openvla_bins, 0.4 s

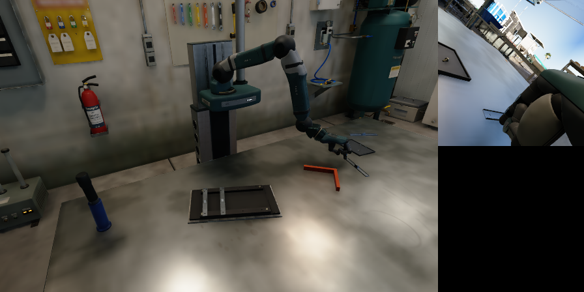R 576 51 1081, 42 89 19, 72 -20 -67, 0, tips 21 44 81, 18 48 125, 6 44 74. Base. Camera 600, -5 -88 -47

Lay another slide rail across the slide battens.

129 137 132 128 128 128 0 128 128 128 128 128 128 128 128 128 128 128 128
